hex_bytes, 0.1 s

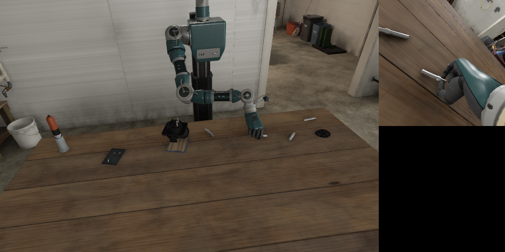R 302 750 977, 0 100 0, 25 0 -97, 0, tips 18 35 106, 19 57 108, 6 44 67, -10 41 60, -21 39 54. Base. Camera 761, -3 56 83, 100 6 0

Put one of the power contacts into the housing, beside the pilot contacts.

81A8027C9800800800FE6800800800800800800800800800800800800800800800800800800
